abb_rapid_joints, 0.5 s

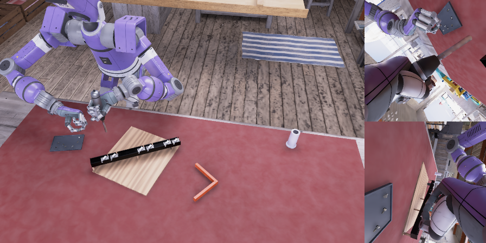R joints 86 46 -79 113 93 -22 -106, 483 37 82, 69 53 -49, -60 80 1, 0, tips 18 39 107, 19 51 108, 7 45 65, -10 42 57. L joints 45 42 -3 129 70 -53 -107, 541 159 243, 98 -15 -13, 18 96 23, 0, tips 37 -65 102, 20 -35 71, 6 -35 70, -9 -31 66. Torso joints 359. Base. Camera 1317 710 1082, -70 -15 -70, -21 98 -1
T_ROB_R: MoveAbsJ [85.8,45.5,-79.1,112.5,93.3,-21.9,-105.7], vmax, fine, tool0;
T_ROB_R: g_MoveTo 0.0;
T_ROB_R: Set_thumb [17.9,38.9,106.6];
T_ROB_R: Set_index [19.1,51.2,108.2];
T_ROB_R: Set_middle [6.9,44.5,64.6];
T_ROB_R: Set_ring [-9.9,42.2,57.4];
T_ROB_L: MoveAbsJ [45.2,42.5,-3.1,129.1,70.5,-52.7,-106.9], vmax, fine, tool0;
T_ROB_L: g_MoveTo 0.0;
T_ROB_L: Set_thumb [36.6,-65.3,101.6];
T_ROB_L: Set_index [19.5,-35.5,71.4];
T_ROB_L: Set_middle [5.5,-34.7,70.2];
T_ROB_L: Set_ring [-9.2,-30.6,66.1];
Set_torso [359.2];
Set_base [0.0,0.0,0.0];

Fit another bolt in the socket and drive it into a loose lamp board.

T_ROB_R: MoveAbsJ [67.5,41.0,-60.4,104.8,118.8,-31.6,-152.4], vmax, fine, tool0;
T_ROB_R: Set_thumb [17.6,42.4,104.4];
T_ROB_R: Set_index [20.0,47.3,105.5];
T_ROB_R: Set_middle [6.8,44.6,64.6];
T_ROB_R: Set_ring [-9.8,42.3,57.4];
T_ROB_L: MoveAbsJ [52.4,32.8,-13.6,122.2,71.3,-52.2,-106.7], vmax, fine, tool0;
T_ROB_L: Set_thumb [34.3,-71.9,97.6];
T_ROB_L: Set_index [21.4,-42.5,54.4];
T_ROB_L: Set_middle [5.4,-42.6,57.1];
T_ROB_L: Set_ring [-9.2,-42.6,50.1];
Set_torso [358.2];
